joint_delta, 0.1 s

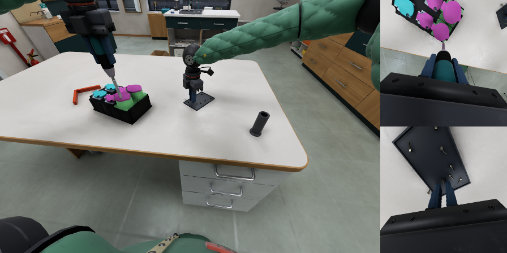R joints 113 17 -118 100 -71 67 128, 738 70 28, 0 0 -100, -81 -59 0, 11. L joints 117 67 -89 124 113 -105 60, 567 334 275, 0 -1 -100, 1 -100 1, 36. Torso joints 444. Base. Camera 142 14 445, 69 8 -72, 12 -99 0

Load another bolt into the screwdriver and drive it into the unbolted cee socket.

R498500499500498498501500 L501500500499501499500494 B500500500
